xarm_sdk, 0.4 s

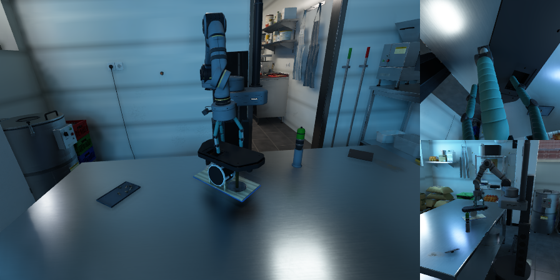R 457 -86 145, -7 8 -99, 97 24 -5, 107. Base. Camera 1291 -183 512, -93 2 -37, 4 100 -5
arm.set_servo_cartesian([457.5, -85.7, 145.3, -177.0, -5.6, 103.4])
arm.set_gripper_position(713)
base.move(0.0, 0.0, 0.0)

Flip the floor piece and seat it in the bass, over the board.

arm.set_servo_cartesian([458.6, -86.0, 143.3, -177.1, -5.6, 103.4])
arm.set_gripper_position(651)
base.move(0.0, 0.2, 0.0)
